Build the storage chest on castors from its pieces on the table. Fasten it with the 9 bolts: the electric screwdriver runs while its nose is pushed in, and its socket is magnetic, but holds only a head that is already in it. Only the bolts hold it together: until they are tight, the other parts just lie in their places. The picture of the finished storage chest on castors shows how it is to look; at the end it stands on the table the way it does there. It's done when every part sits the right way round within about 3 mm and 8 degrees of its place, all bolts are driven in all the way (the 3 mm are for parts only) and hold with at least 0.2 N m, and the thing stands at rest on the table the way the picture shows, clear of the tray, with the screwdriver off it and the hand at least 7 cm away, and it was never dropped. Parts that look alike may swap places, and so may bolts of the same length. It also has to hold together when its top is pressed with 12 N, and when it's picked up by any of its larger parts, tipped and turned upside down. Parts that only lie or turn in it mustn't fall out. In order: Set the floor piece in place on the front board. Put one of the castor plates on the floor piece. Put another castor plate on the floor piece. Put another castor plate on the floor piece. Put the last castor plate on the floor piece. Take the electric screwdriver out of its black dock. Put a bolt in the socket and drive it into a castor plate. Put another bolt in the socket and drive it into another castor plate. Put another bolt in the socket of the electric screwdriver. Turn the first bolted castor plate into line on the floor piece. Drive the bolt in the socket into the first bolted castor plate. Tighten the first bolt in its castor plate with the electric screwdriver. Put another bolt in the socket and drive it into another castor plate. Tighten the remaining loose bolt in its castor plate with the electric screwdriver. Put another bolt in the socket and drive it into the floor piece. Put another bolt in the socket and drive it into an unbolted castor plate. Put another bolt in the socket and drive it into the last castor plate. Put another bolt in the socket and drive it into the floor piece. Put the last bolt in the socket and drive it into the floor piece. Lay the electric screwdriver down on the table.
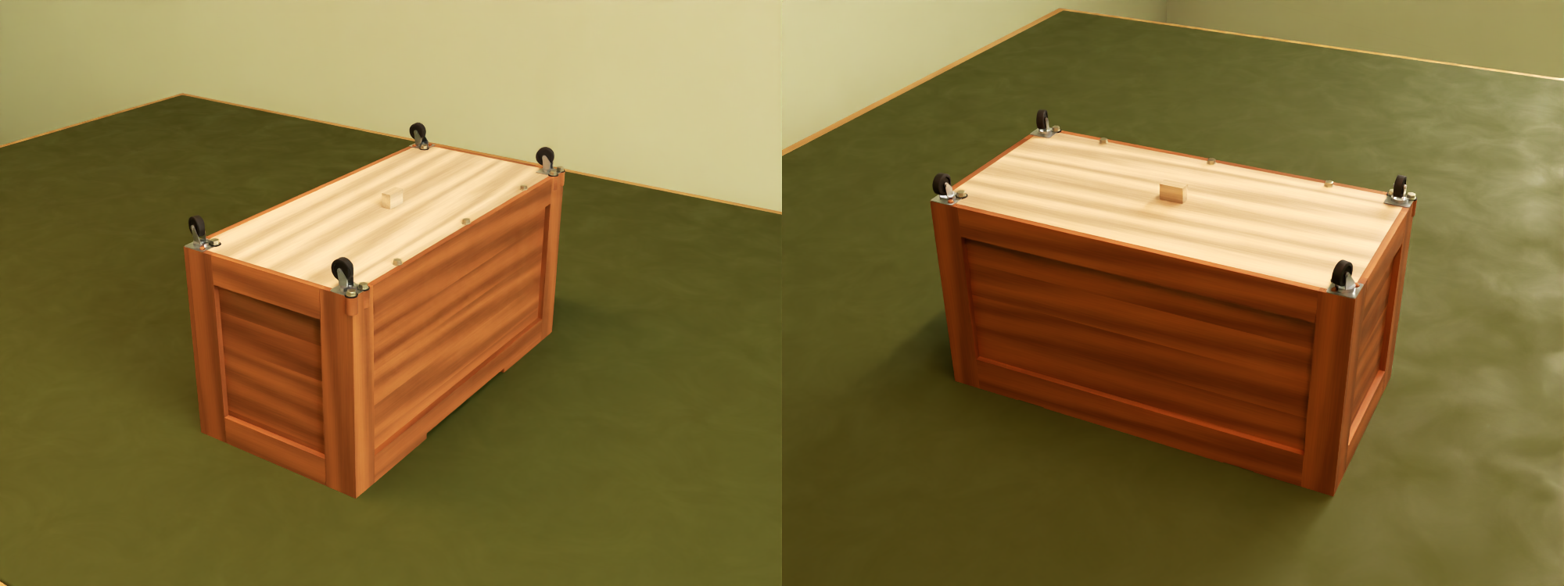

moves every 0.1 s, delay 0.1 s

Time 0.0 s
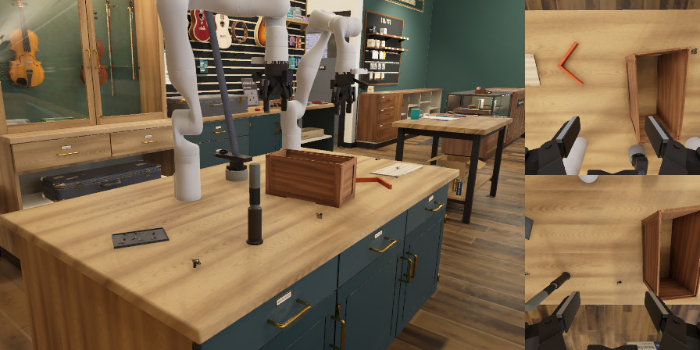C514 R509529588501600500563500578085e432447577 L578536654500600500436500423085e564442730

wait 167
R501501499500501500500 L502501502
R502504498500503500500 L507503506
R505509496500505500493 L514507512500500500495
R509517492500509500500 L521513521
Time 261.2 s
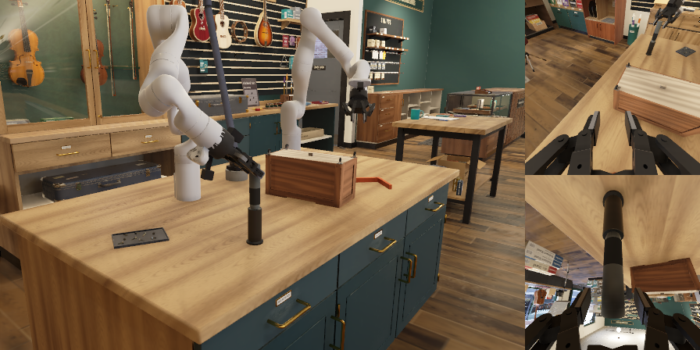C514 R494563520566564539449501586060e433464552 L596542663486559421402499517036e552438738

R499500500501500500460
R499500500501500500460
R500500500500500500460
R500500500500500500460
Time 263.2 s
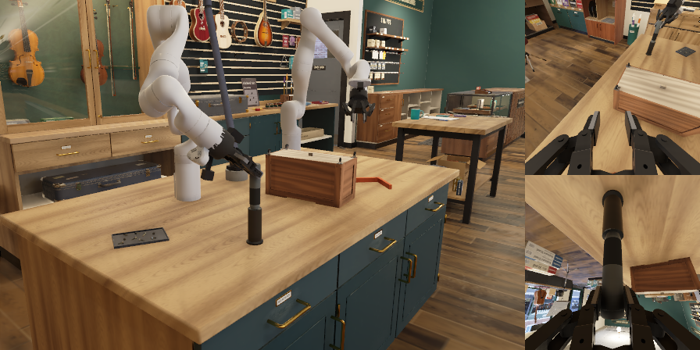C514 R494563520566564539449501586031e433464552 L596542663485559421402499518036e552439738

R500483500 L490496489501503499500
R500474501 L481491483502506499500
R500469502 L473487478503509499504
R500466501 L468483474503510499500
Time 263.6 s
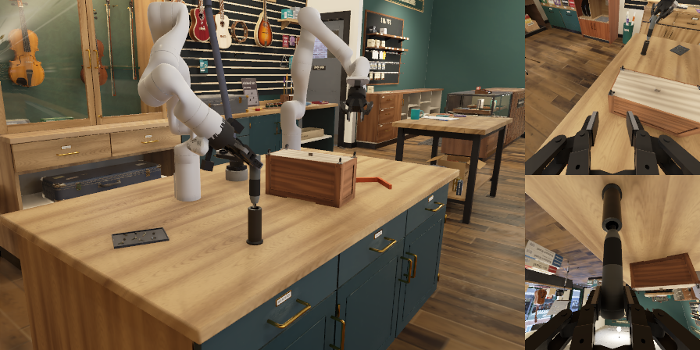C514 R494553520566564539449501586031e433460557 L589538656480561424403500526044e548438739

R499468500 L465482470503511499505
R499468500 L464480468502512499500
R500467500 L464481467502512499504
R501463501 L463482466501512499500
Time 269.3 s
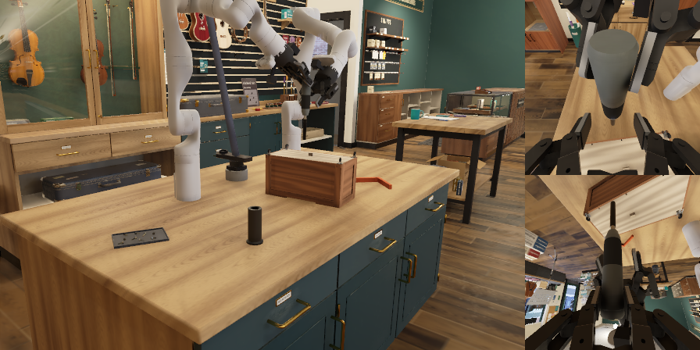C514 R536505607566564539449501586031e425436627 L539522609451565442424499564060e546441722

L493500492
L497500496
hold
hold
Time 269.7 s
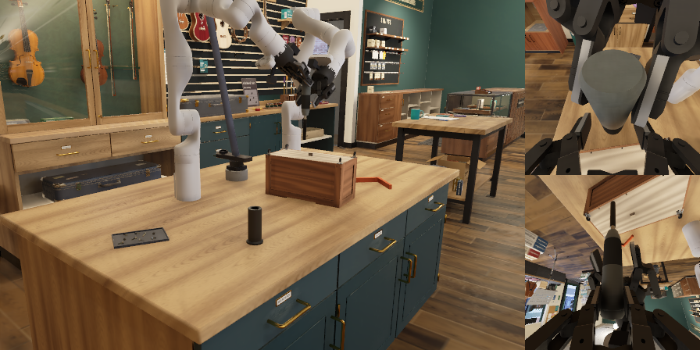C514 R536505607566564539449501586031e425436627 L537522606451565442424500564060e545441721

L500500500500500500460
L500500500500500500460
L500500500500500500460
L500500500500500500460
L501500500500500500469
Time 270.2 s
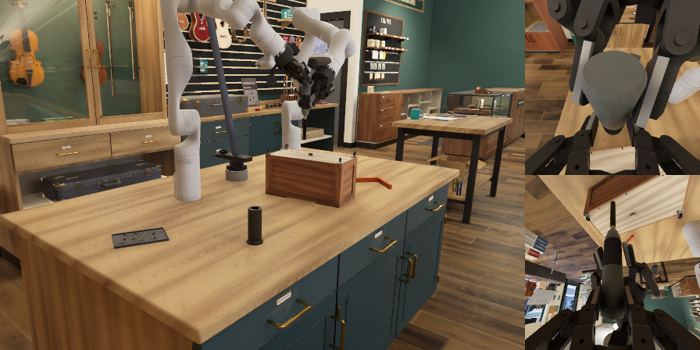C514 R536505607566564539449501586031e425436627 L537522607451565442424500565031e545441721

hold
hold
hold
hold
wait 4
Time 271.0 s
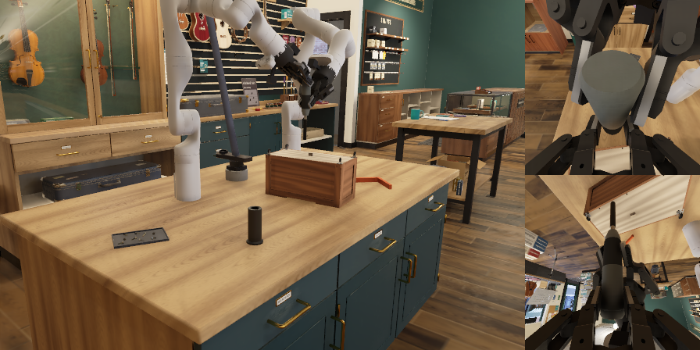C514 R536505607566564539449501586031e426436627 L537522607451565442424500565030e545441721

L500500500
hold
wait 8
R500500501500500500530
hold
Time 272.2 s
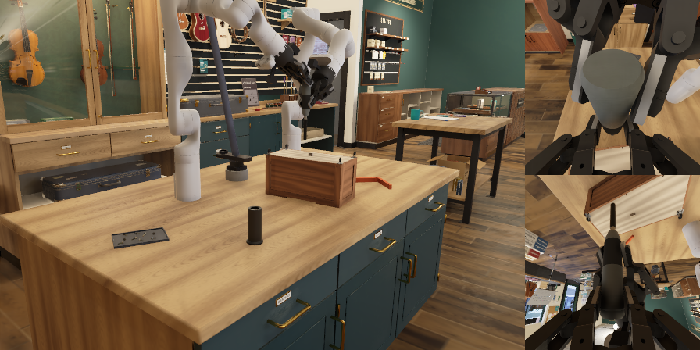C514 R536505606566564539449501586031e425436627 L537522607451565442424500565030e545441721

hold
hold
hold
hold
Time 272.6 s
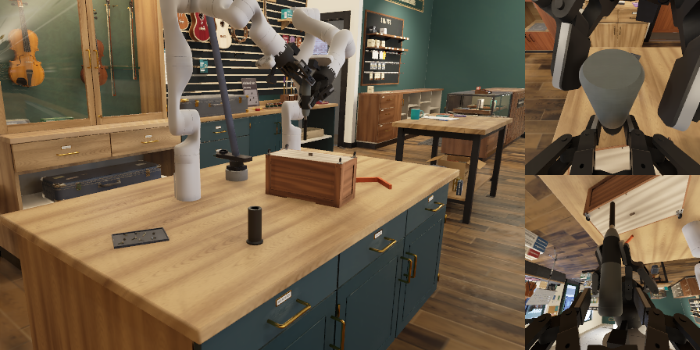C514 R536505607566564539449501586061e425436627 L537523607451565442424499564030e545441720

hold
hold
R499500499 L499499499
R495500496 L495497496499499500500
R488499491 L489495490500498500500
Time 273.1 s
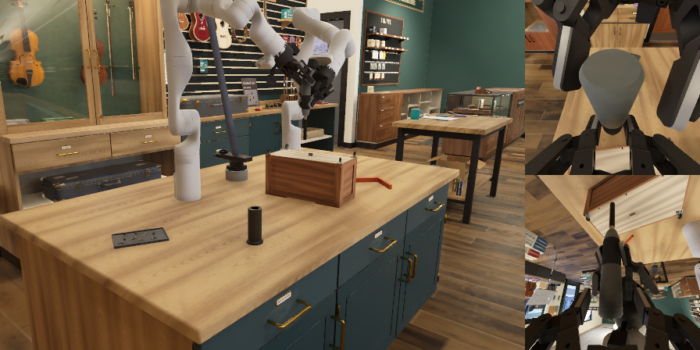C514 R535505606566564539449501586061e425436628 L536522606451565442423500564030e545441720

R475497484 L479491483500497500500
R465496478500500500503 L472489476500495499500
R459499474498499501503 L466487471500494499500
R457505473497498502492 L465486470499494499500
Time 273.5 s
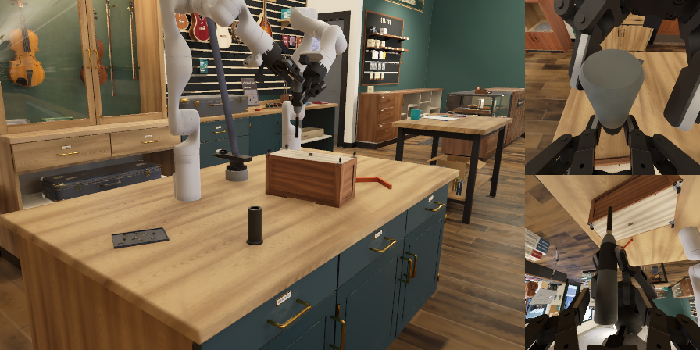C514 R522504598566565538449502586064e424437631 L526518597455566439419500559030e541441718

R458514473495497503500 L468486473499494500500
R458523474493495505492 L474489478499495500500
R458529477491494506500 L485490483
R457533478491494507495 L496492488499498500500
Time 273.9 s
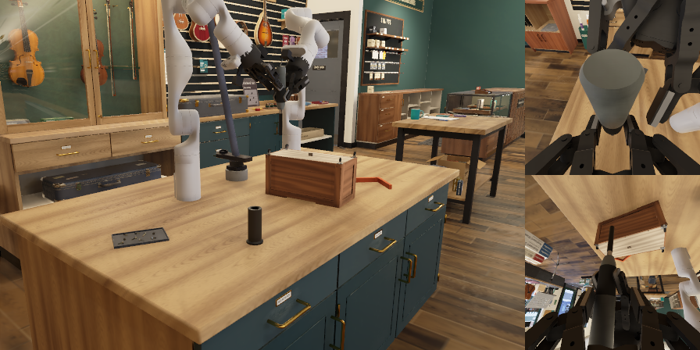C514 R504512587560572535444507582051e426436630 L514514587460565436416501554030e536442715

R460530477491494506500 L499497495
R461529475491494507496
R462530477490493507500
R462532476490493507495
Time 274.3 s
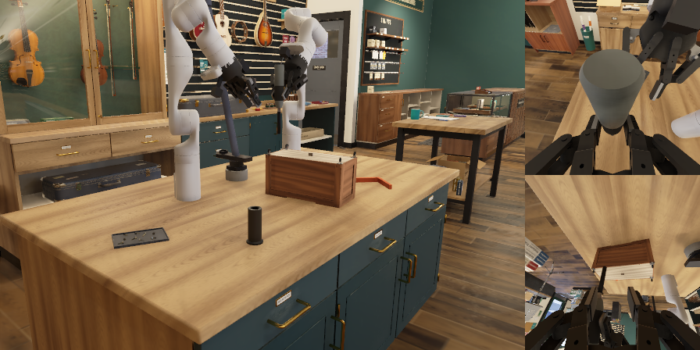C514 R488525577551581530436513576043e427436627 L513514586460565436415501553030e536443714

R462533475491493507500
R461532474491494508496
R460531475491494508500
R458529476491493508495
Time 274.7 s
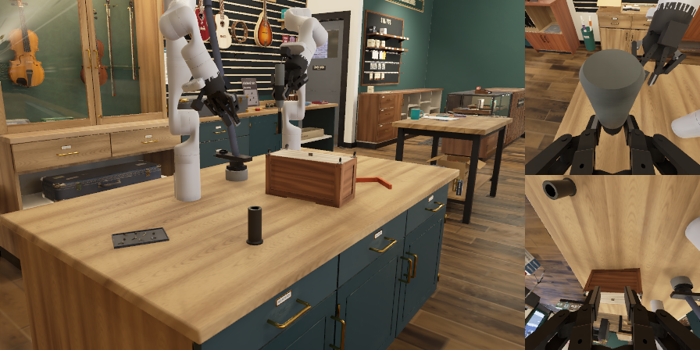C514 R471538567540588523428515567034e429436621 L514514586460565436415501553030e536443714

R458528475492493508500
R459527474492493508496
R459527476492493508500
R460527478492492508495
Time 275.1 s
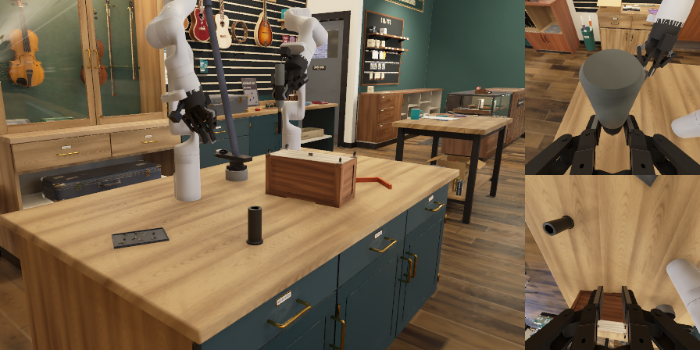C514 R454549557529594517419514557026e430437613 L514514586460565436415501553030e536443714

R461528477492492508500e497502481
R462529474493493508495
R462530473493493508500
R461529473493493508496
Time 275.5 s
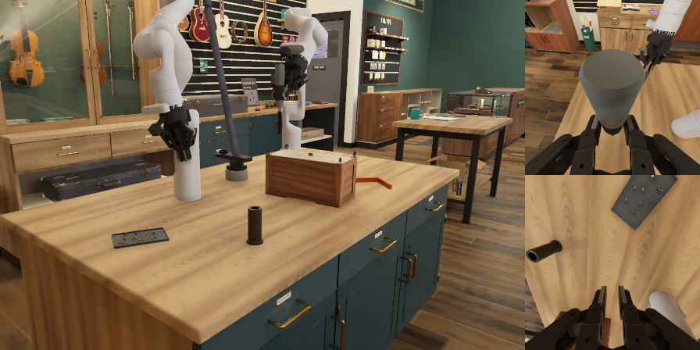C514 R438562547517598510412510547017e429438604 L514514586460565436415501553030e536443714

R460529474493492509500
R461529476493492509496
R464529478494493508500
R469529481495494507500
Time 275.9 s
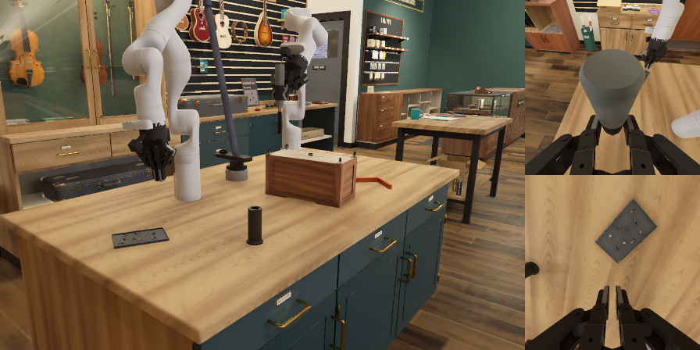C514 R421574537505600503407503536009e428441592 L514514586460565436415501553030e536443714

R480531488496496505500
R491532495
R498524499
R501515500
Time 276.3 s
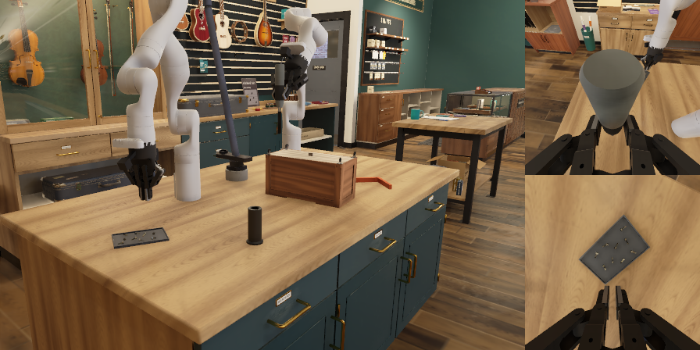C514 R416586534501600501405501532009e427445582 L514514586460565436415501553030e536443714

R502506500
hold
hold
hold
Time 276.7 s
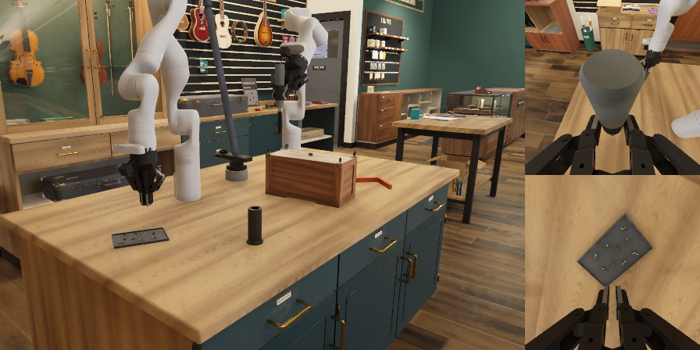C514 R416588534501600500405501532009e427445581 L514514586460565436415501553030e536443714

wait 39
R499501499500499500500
R497502498500496500500
R493504495500492501500
R489506493500488501500
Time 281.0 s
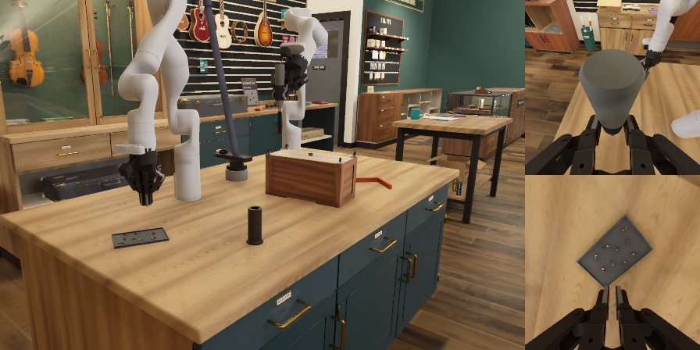C514 R415588533500600500404500529009e426446580 L514514586460565436415501553030e536443714

R487508490500484500500
R486508488500482500500
R486508488500482500500
R487509489500482500500
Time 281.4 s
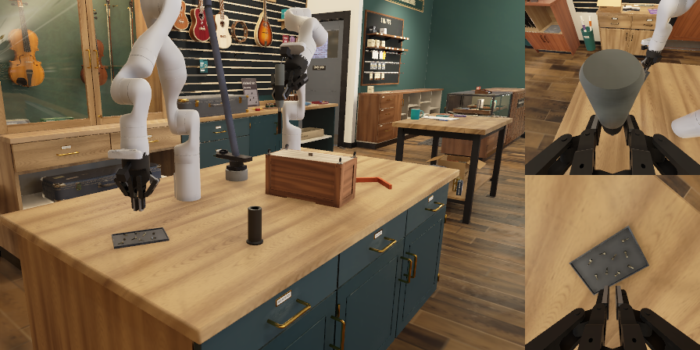C514 R410591529500600500400500506009e421449575 L514514586460565436415501553030e536443714

R487510490500482500505
R486512489500482500500
R487516491500485500500
R491520494500489500495
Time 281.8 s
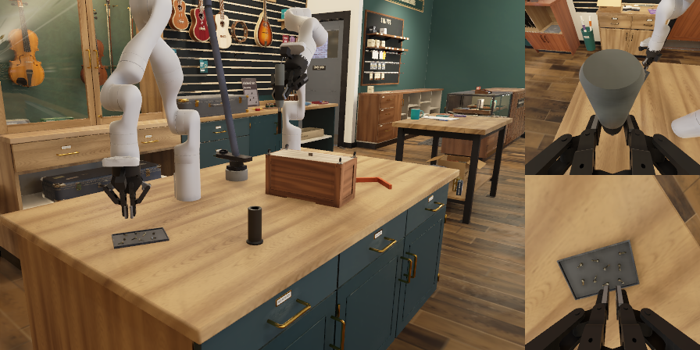C514 R404596525499600501402499480014e414453569 L514514586460565436415501553030e536443714

R496520497499494500500
R498515498
R501508500
R501503500500500500500
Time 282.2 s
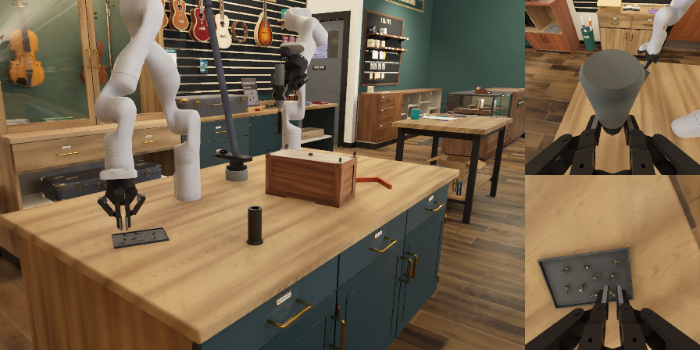C514 R402603523499600500404499472010e412456564 L514514586460565436415501553030e536443714

hold
hold
hold
hold
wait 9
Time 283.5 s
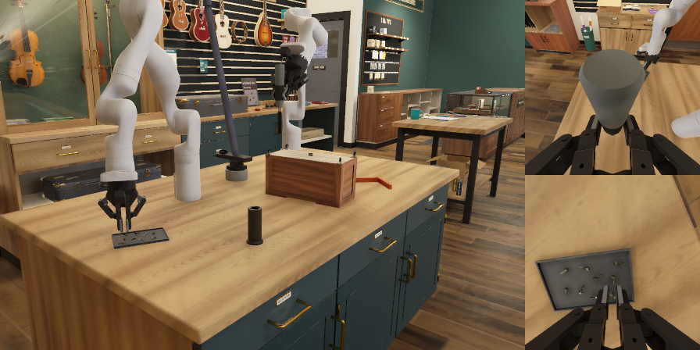C514 R402604523499600500404499472010e412456564 L514514586460565436415501553030e536443714

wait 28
R500502500
R500506500
R499510501
R499512501500501500500
R499511501
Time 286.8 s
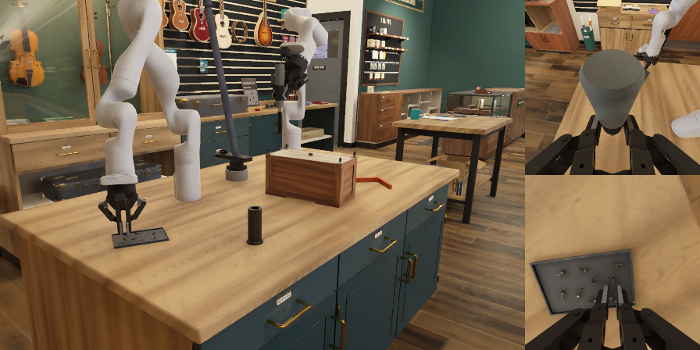C514 R402607523499600500404499473010e411458562 L514514586460565436415501553030e536443714

R500509500
R500505499
R500502500
R500501500500500500503
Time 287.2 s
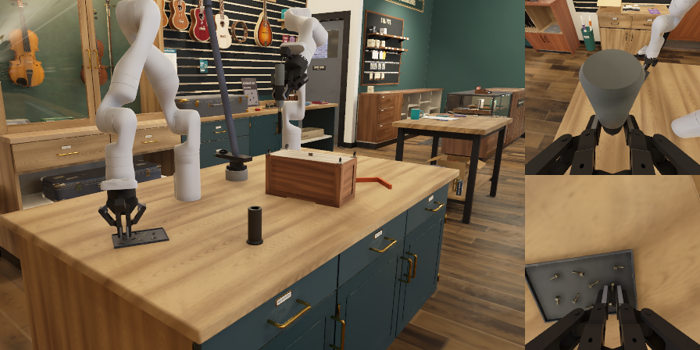C514 R402609523499600500404499473010e411460560 L514514586460565436415501553030e536443714

R500501500500500500503
R500501500500500500503
R501501500500500499494
R500501500
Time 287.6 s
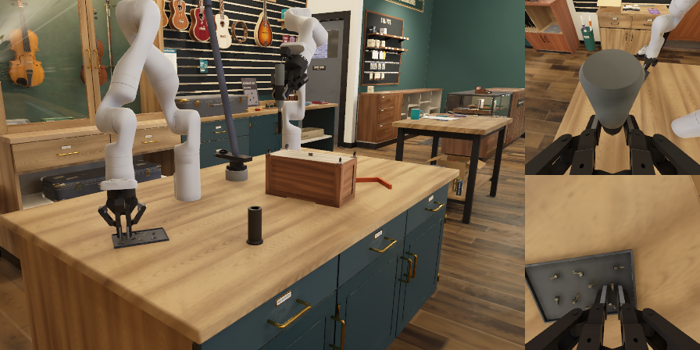C514 R402609523500600500404500473003e410460560 L514514586460565436415501553030e536443714

R499501500500500500500
hold
R500499500500500500497
hold
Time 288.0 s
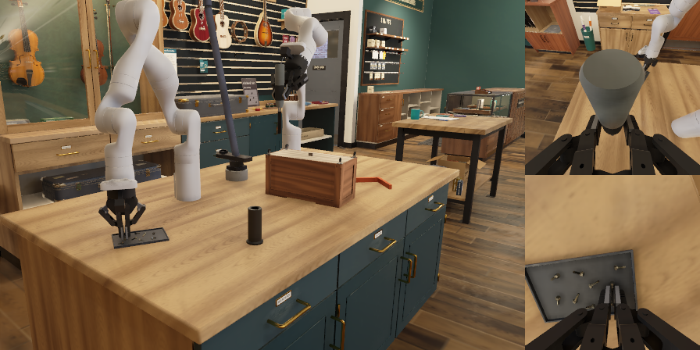C514 R402609523500600500404500473002e410460560 L514514586460565436415501553030e536443714

R499501500
hold
hold
hold
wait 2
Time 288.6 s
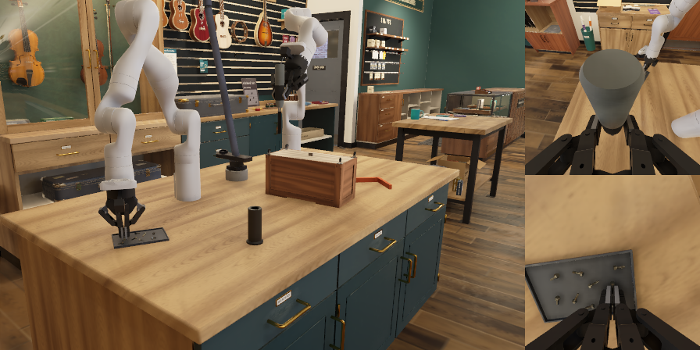C514 R402609523500600500404500473002e410460560 L514514586460565436415501553030e536443714

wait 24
R500497500
R500490500
R504481502501497499500
R511475506503493498500
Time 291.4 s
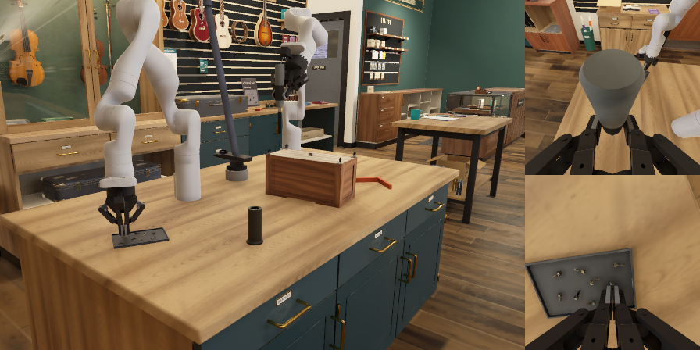C514 R403605524501600501404501472002e410457563 L514514586460565436415501553030e536443714

R519475510506489496500
R525480511508486494500
R527486512508484493500
R527489513508483492500
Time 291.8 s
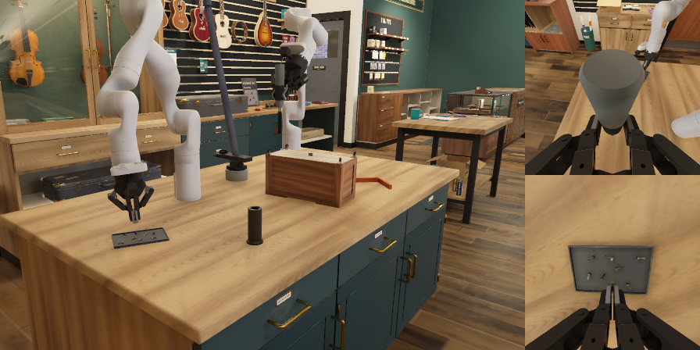C514 R412597529507599511412511454002e411454568 L514514586460565436415501553030e536443714

R526489512508484491500
R526490512508484490500
R526490513507484490500
R526489515507484489500
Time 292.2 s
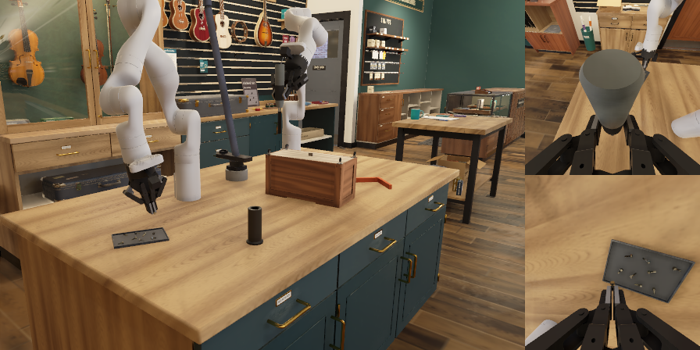C514 R423592534515596523427527437002e409455567 L514514586460565436415501553030e536443714

R526488515506485489500
R527489514506485488500
R528490513506485488500
R527490513505485487500
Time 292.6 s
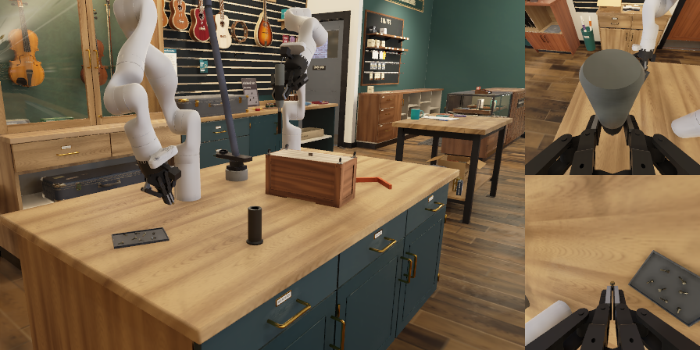C514 R434587540524591535448542426002e407457565 L514514586460565436415501553030e536443714

R527490514505485487500e488509492
R526490514505486487500
R527490514504486486500
R526490514504487485500
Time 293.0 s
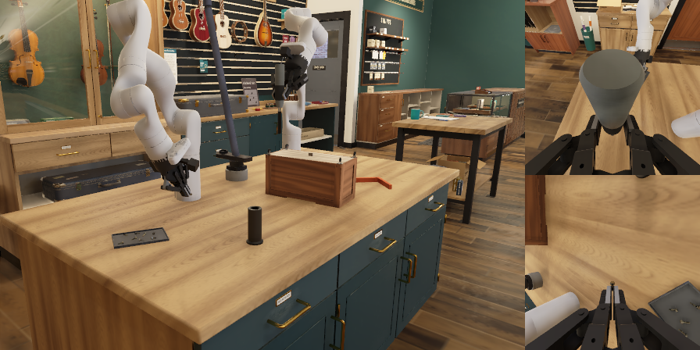C514 R445582546531583546474554420002e403461562 L514514586460565436415501553030e536443714

R527488514504487485500
R527487515504488485500
R527486515503488485500
R526488514503488484500
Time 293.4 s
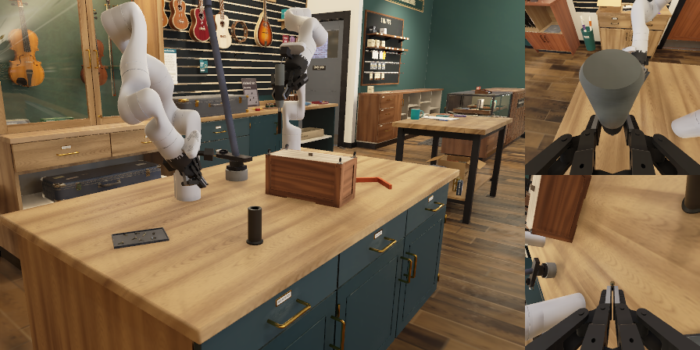C514 R456577552538573556502561420002e400465558 L514514586460565436415501553030e536443714

R527488513502489483500
R526489513502490483500
R526488514502490483500
R526489513502490483500
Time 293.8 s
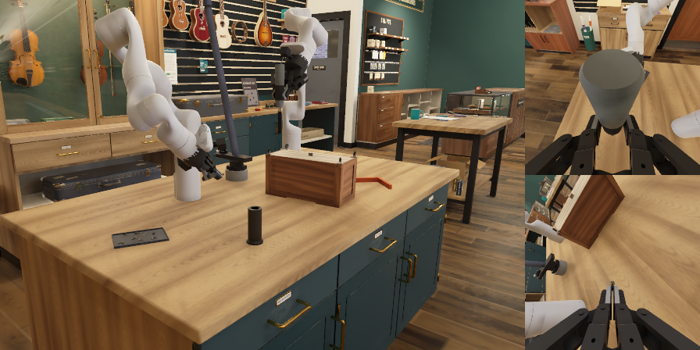C514 R467572558545562565529559424002e397470553 L514514586460565436415501553030e536443714

R527489513502490483500
R526489514501491482500
R526489514501492482500
R525489514501493482500
